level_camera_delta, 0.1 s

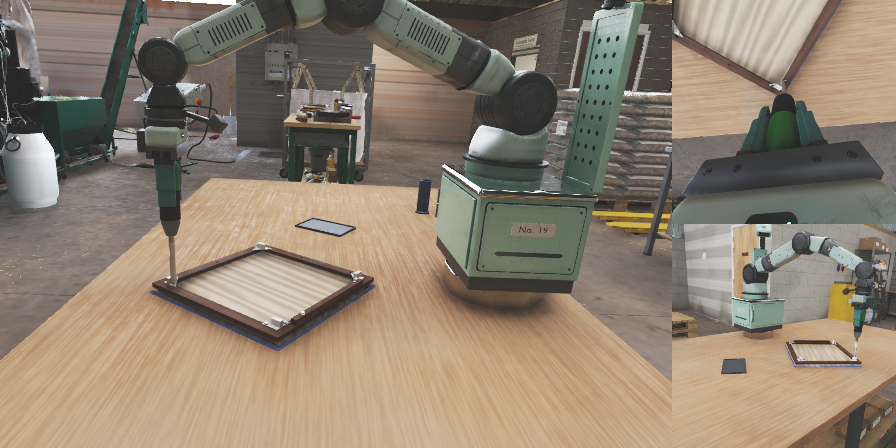R -281 205 788, 0 100 -1, 12 -1 -99, 35. Camera 396, 2 29 96, 100 -5 0

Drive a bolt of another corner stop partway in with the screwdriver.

R499500503501500500490
